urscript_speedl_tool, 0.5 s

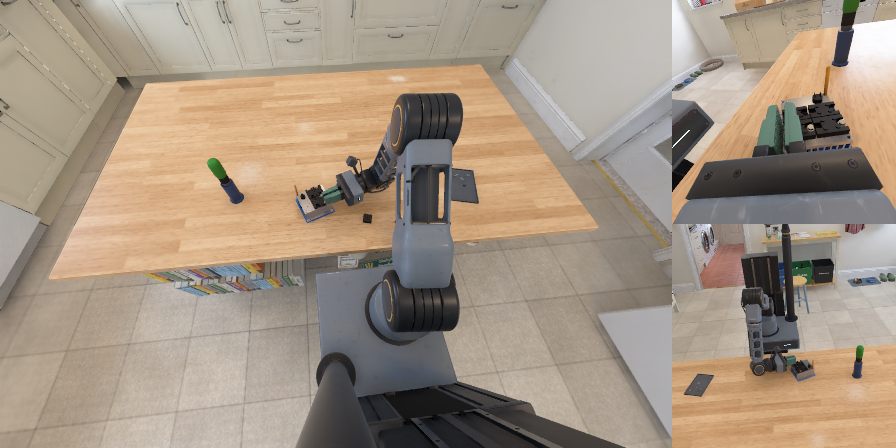R -27 581 403, -91 9 -39, -40 -2 92, 7. Base. Camera 654, 0 88 47, 100 0 0

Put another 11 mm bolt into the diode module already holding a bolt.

speedl(in_tool([0.000, 0.000, 0.000, 0.00, 0.00, 0.00]), a=5)
rq_move(179)
set_base([0.000, 0.000, 0.000])
